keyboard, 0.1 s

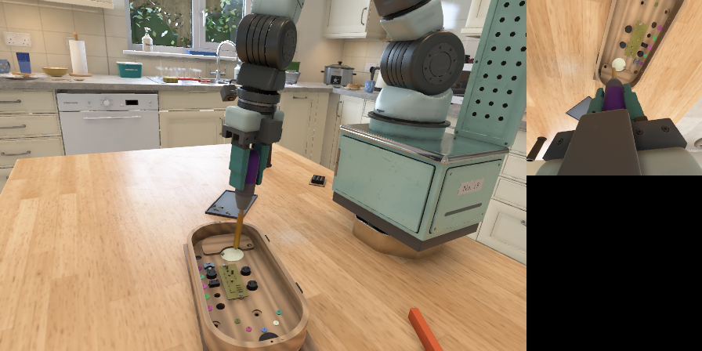R -16 201 523, -9 100 1, -66 -5 -75, 34. Camera 370, 2 35 94, 100 -7 0

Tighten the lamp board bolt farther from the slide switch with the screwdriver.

> a3 q4 l1 x34
